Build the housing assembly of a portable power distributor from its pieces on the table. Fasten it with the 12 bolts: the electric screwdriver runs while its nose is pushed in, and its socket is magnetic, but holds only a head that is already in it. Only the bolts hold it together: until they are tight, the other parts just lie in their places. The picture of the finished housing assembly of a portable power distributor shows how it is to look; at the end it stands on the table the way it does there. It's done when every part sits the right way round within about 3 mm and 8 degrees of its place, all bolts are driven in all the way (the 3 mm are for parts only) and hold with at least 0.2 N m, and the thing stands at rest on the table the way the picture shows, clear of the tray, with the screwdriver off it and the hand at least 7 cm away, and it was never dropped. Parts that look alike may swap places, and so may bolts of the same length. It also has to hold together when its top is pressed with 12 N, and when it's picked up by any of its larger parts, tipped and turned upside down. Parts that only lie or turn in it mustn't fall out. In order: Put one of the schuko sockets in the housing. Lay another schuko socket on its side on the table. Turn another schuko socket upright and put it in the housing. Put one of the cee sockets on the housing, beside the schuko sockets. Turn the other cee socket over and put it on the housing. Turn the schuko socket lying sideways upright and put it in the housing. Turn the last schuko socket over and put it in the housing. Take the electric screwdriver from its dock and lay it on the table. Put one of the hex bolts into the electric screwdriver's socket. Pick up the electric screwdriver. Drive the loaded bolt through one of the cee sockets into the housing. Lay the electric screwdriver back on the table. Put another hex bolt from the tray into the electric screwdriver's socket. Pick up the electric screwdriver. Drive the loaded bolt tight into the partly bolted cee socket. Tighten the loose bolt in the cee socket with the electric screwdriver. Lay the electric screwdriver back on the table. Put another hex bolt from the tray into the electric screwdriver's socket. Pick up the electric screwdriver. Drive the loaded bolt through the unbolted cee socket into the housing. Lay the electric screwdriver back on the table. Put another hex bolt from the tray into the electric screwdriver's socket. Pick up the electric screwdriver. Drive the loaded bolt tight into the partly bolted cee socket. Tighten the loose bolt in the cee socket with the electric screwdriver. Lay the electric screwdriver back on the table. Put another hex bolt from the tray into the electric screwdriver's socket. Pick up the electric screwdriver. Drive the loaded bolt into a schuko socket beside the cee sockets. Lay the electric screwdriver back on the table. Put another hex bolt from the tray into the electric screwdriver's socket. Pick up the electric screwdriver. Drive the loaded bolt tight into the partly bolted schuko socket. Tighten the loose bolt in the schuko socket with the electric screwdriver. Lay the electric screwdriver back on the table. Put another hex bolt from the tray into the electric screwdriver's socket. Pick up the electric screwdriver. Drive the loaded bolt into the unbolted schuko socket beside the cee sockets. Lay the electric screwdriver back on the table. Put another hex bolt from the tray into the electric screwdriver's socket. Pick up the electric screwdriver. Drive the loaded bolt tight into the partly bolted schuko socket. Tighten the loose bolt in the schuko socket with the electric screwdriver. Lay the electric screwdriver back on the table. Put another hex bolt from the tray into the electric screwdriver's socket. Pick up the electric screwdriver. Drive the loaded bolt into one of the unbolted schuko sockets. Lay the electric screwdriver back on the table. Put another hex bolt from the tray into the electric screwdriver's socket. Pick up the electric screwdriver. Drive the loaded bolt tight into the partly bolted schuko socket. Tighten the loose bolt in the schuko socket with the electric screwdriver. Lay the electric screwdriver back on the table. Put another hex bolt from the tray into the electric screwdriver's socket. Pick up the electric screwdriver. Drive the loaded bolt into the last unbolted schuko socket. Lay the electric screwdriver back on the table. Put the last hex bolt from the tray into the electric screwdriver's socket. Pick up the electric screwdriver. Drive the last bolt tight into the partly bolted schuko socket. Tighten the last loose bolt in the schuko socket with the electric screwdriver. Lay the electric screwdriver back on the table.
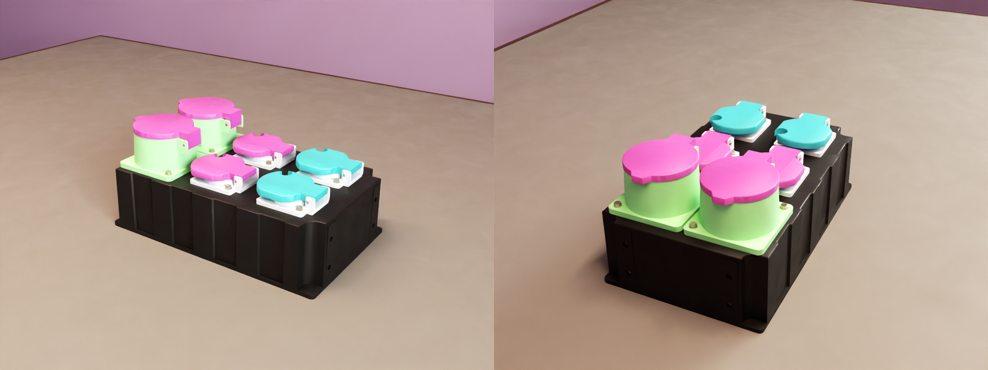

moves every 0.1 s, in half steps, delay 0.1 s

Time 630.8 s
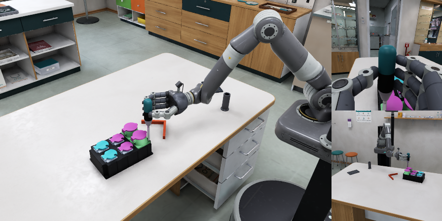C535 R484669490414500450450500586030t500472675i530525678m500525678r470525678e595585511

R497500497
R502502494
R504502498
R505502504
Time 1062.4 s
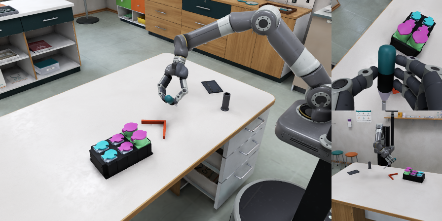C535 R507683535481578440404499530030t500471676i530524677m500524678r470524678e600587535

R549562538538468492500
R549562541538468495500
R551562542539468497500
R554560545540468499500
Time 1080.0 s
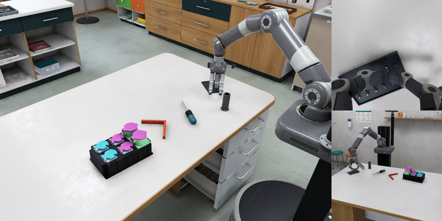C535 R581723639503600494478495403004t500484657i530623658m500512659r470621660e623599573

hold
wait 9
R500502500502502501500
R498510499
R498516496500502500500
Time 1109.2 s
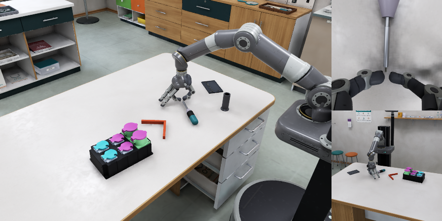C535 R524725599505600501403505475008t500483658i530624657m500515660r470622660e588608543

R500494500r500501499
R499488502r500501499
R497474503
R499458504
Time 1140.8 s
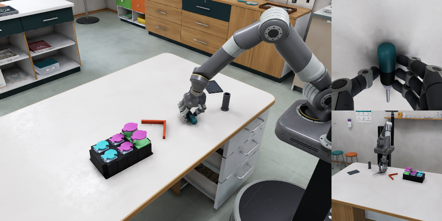C535 R534721558491596528404499473034t500472674i530530679m500529677r470525676e598582504

Rt500490501m500509501r500517502
Ri500505500m500502500r500505500
R500494500i500504501m500499500r500499500
R500470500i500504501
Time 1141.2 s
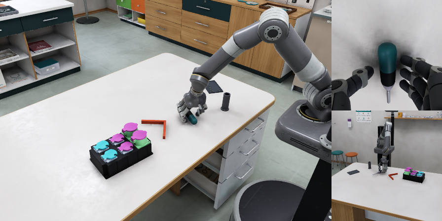C535 R535722558492596527404499473056t500460676i530537678m500539678r470541678e597583504

R500446500i500501500m500499500
R498438499i500499500
R497446500
R497472500
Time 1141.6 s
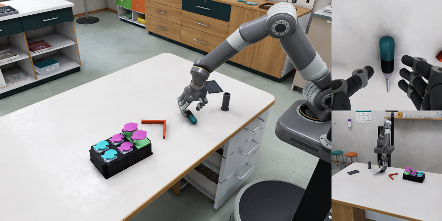C535 R534710558491596528404499473055t500460676i530539678m500538678r470538678e603578504

R500494500
hold
R500500500
hold
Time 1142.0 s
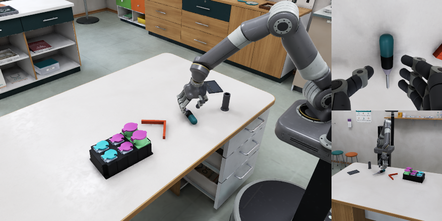C535 R534708558492596527404499473055t500460676i530538678m500538678r470538678e605576504

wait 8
R500500500498500499500
R500502500490498497500
R500504503481496495500
R499506504472494493500
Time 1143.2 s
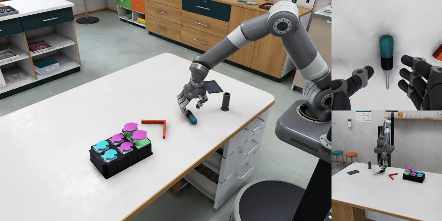C535 R534709558493597523404500472055t500460676i530538678m500538678r470538678e604577508

R497508503469494490500
R497508503472494493500
R499506502478496495500
hold
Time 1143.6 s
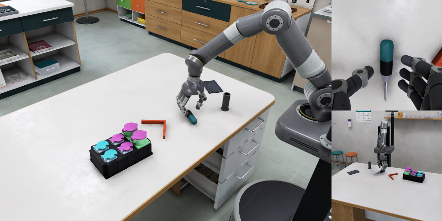C535 R534710558499600503405500468055t500460676i530538678m500538678r470538678e603580520

hold
hold
hold
hold
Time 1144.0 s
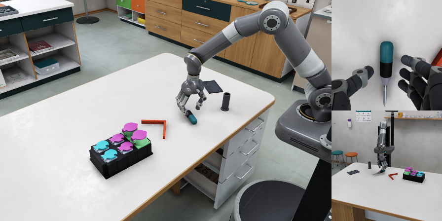C535 R534710558500600500405500468055t500460676i530538678m500538678r470538678e602580521

hold
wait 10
R500506500
R500514497500498500500
R501526496e485512496
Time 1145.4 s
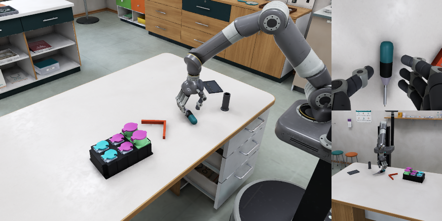C535 R534711558500600500405500468055t500460676i530538678m500538678r470538678e602581521

R503536497500498500500
R501540498
R502538501
R500530500
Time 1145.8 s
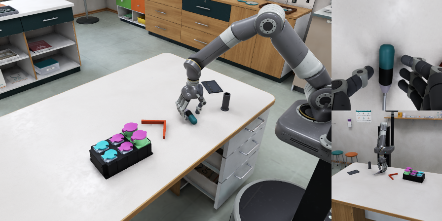C535 R534718557500600500406500466055t500460676i530538678m500538678r470538678e599583521

R500520500
R500510500
hold
R500500500
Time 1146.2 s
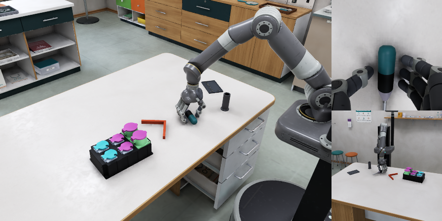C535 R534723557500600500406500467055t500460676i530538678m500538678r470538678e597586522

Rt500501500i500498500m500499500r500498500
Rt500505500i500495500m500495500r500495500
Ri500495500r500495500
Rt500505500i500495500m500495500r500495500
Rt500505500i500495500m500495500r500495500
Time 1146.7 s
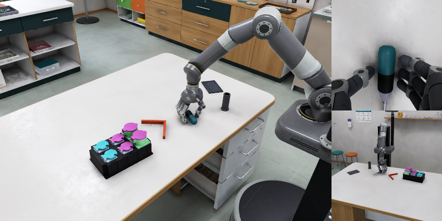C535 R534723557500600500406500467049t500463676i530534678m500534678r470534678e597586522

Rt500505500i500495500m500495500r500495500
Rt500505500i500495500m500495500r500495500
Rt500505500i500495500m500495500r500495500
Rt500505500i500495500m500496500r500495500
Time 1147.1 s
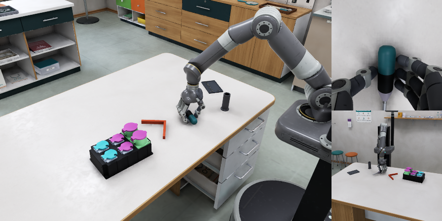C535 R534723557500600500406500467038t500468676i530528678m500529678r470528678e597586522

Rt500499500i500495500m500496500r500495500
Rt500501500i500499500m500499500r500499500
R500500500t500512496i500495498m500495498r500495498
Rt500522492i500491496m500491497r500490496
Rt500527489i500487495m500488496r500487495
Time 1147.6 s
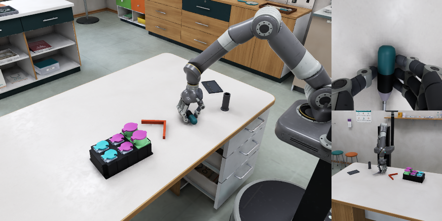C535 R534723557500600500406500467032t500470676i530525678m500525678r470525678e597586522

Rt500525490i500487496r500487496
Rm500488496
Rt500524491r500486496
hold
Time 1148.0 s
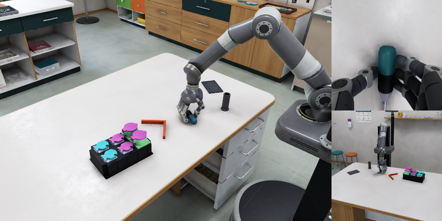C535 R534723557500600500406500467030t500472675i530525678m500525678r470525678e597586522

Ri500486496
hold
hold
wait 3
Rm500487496
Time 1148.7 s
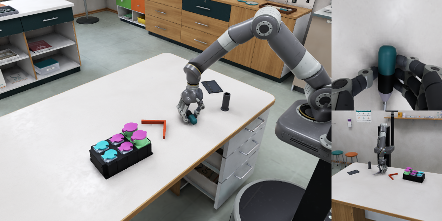C535 R534723557500600500406500467030t500472675i530525678m500525678r470525678e597586522

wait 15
Rr500486495
hold
hold
hold
hold
hold
hold
hold
hold
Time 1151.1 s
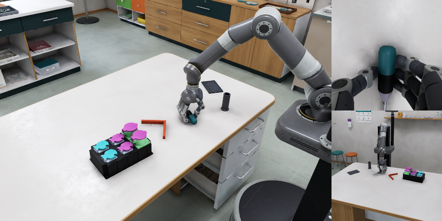C535 R534723557500600500406500467030t500472675i530525678m500525678r470525678e597586522

hold
hold
hold
hold
hold
hold
Rt500523492
hold
hold
hold
hold
Rt500524491
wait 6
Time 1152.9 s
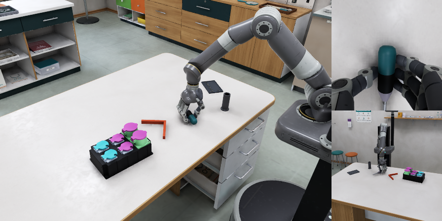C535 R534723557500600500406500467030t500472675i530525678m500525678r470525678e597586522

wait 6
Ri500486495
hold
hold
hold
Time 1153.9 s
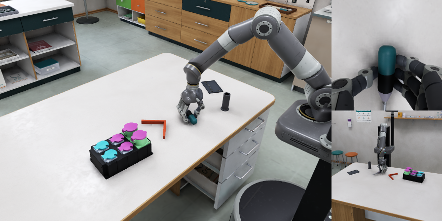C535 R534723557500600500406500467030t500472675i530524678m500525677r470525678e597586522

hold
hold
hold
Rt500524492
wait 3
Rt500524491
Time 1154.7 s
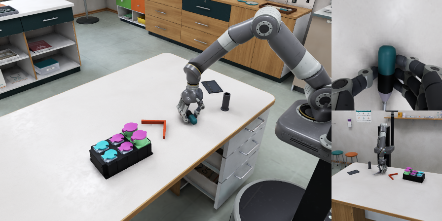C535 R534723557500600500406500467030t500472676i530524678m500525677r470525678e597586522

hold
hold
hold
hold
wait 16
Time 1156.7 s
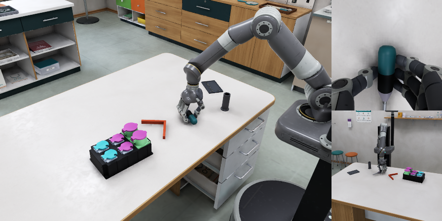C535 R534723557500600500406500467030t500472676i530524678m500525677r470525678e597586522

hold
hold
hold
hold
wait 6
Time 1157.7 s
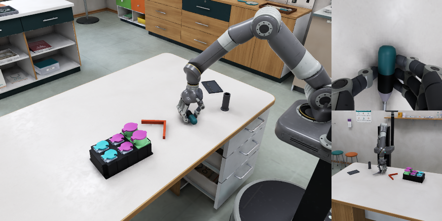C535 R534723557500600500406500467030t500472676i530524678m500525677r470525678e597586522

hold
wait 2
R500494500
R498484499498500499500
R492470494496504499500i500487496
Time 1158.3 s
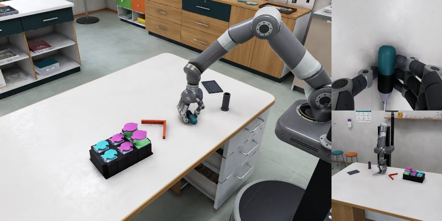C535 R534723557500600500406500467030t500472676i530524678m500525677r470525678e597586522

R486452486491508498500
R472440477485514496500
R457434467478520495500
R448434459474522494500
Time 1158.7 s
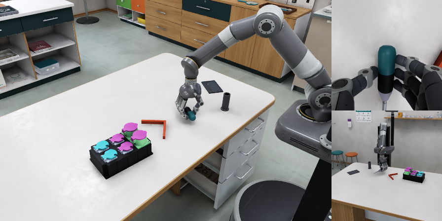C535 R531714554501600493404499472030t500472676i530524678m500525677r470525678e599584522

R446434455473524495500
R446436452470526496500
R447440451469528497500
R445440451469528500500
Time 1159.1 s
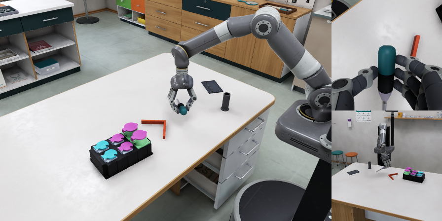C535 R518698542502595470400500493030t500472676i530524678m500525677r470525678e596588526

R445436451470526501500
R445434451469526503500
R446434449468528504500e496506505
R446436449469528506500
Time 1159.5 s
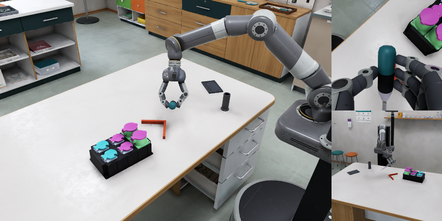C535 R507686532495587452401500511030t500472676i530524678m500525677r470525678e595590528

R446440447470526508500
R447440451471526510500
R449438455470528511500
R449438452470528514500
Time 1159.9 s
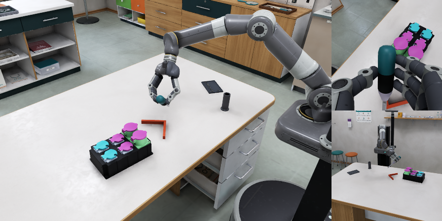C535 R494672521479574436405500530030t500472676i530524678m500525677r470525678e595590528

R449442449472528515500
R445448444470530517500
R441460443471532520500
R438470440469532521500
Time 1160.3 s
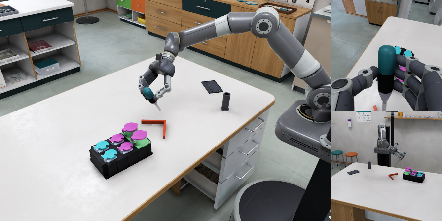C535 R480658507455552427415499552030t500472676i530524678m500525677r470525678e598586527

R437476435469534524500
R439484433473536527500e501498498
R440490434475534526500e496510517
R441496440477532525500e486526530
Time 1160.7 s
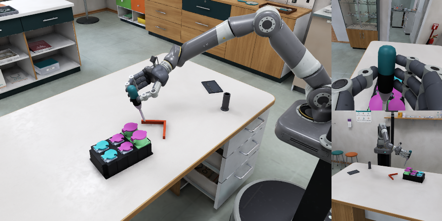C535 R467653495434529431428499569030t500472676i530524678m500525677r470525678e598586526

R447506445479530525500
R457516448484526523500
R468526460489520517500
R478536476492514509500
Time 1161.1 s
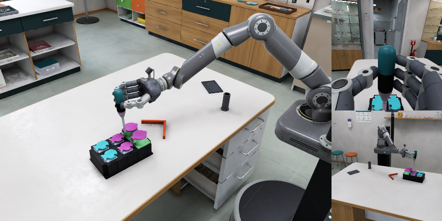C535 R455654483417506444444500583030t500472676i530524678m500524677r470525678e593593529

R489540488496508505500
R497538495
R500528500
R502516501r500487496
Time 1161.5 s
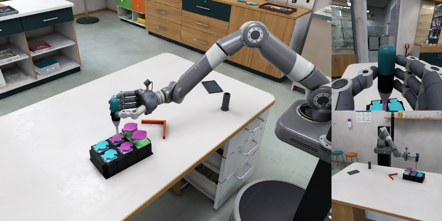C535 R451662480414500450450500586030t500472676i530524678m500524677r470524678e587600527

hold
R501500498
hold
hold
hold
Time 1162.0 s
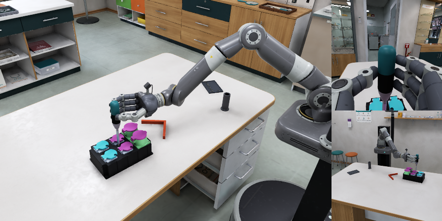C535 R451665480414500450450500586030t500472675i530524678m500524677r470525678e586601527

hold
hold
hold
hold
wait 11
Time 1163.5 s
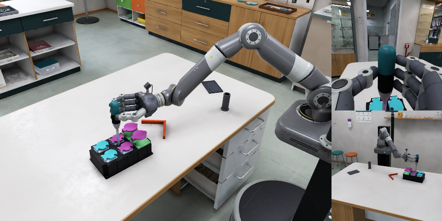C535 R451665480414500450450500586030t500472676i530524678m500524677r470525678e586601527

hold
hold
hold
hold
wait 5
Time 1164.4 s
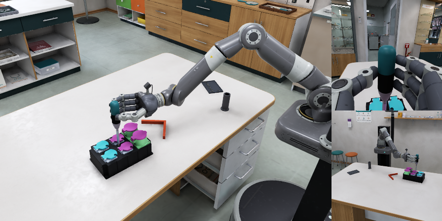C535 R451665480414500450450500586030t500472675i530524678m500524677r470525678e586601527

hold
hold
hold
hold
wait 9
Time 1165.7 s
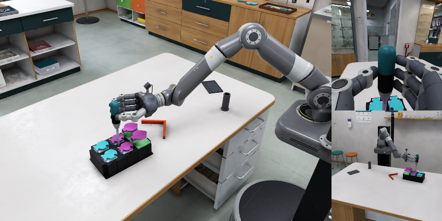C535 R451665480414500450450500586030t500472675i530524678m500524677r470525678e586601527

hold
hold
hold
hold
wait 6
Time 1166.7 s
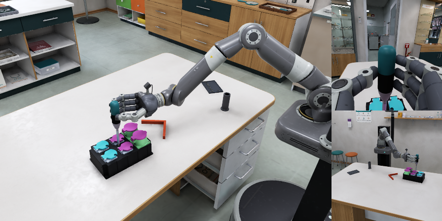C535 R451665480414500450450500586030t500472675i530524678m500524677r470525678e586601527

hold
hold
hold
hold
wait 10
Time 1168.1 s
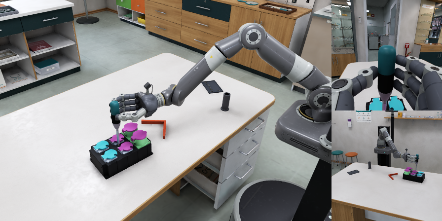C535 R451665480414500450450500586030t500472675i530524678m500524677r470525678e586601527

hold
hold
hold
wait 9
R500502500
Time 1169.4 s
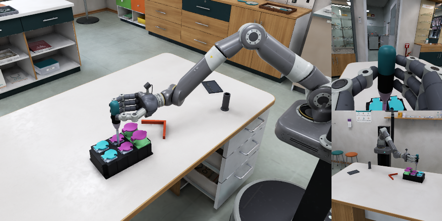C535 R451665480414500450450500586030t500472675i530524678m500524677r470525678e586601527

R500506500m500487495
R500510500
R502510501
R502510501
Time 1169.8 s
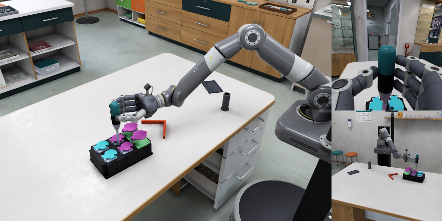C535 R451666480414500450450500586030t500472676i530524678m500524677r470524678e585602527

R502508501m500487496
R503504503
R506502502
R503500503
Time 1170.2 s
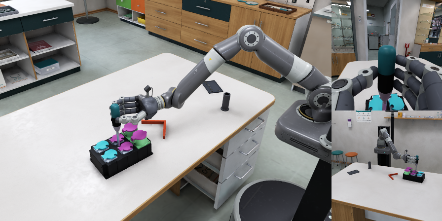C535 R452668480414500450450500586030t500472676i530524678m500524677r470524678e585603528

R496500502
R496500499
R498498493
R504498493
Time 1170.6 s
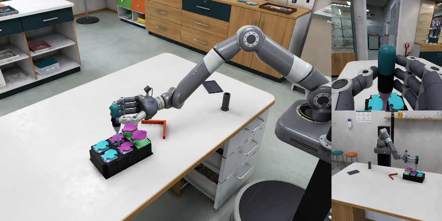C535 R451669480414500450450500586030t500472676i530524678m500524677r470525678e584603527

R507500498
R505500504
R498500506
R496500502
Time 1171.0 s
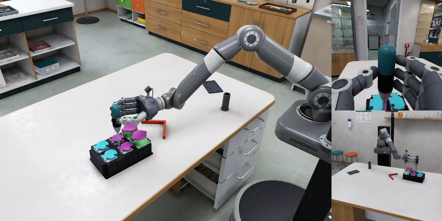C535 R452669480414500450450500586030t500472676i530524678m500524677r470524678e585603527

R498500496
R503500497
R504502501
R503502505
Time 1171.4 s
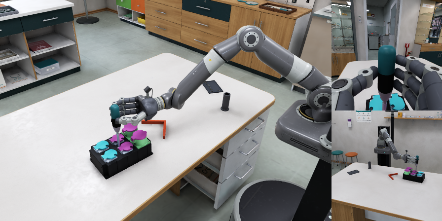C535 R451669479414500450450500586030t500472676i530524678m500524677r470524678e585603527

R499504504
R497504503
R500504500
hold
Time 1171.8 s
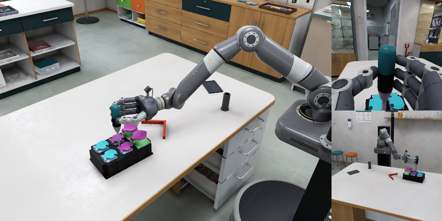C535 R452669480414500450450500586030t500472676i530524678m500524677r470524678e584604528

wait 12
R500500500
R500496500
R500494500
R500490500
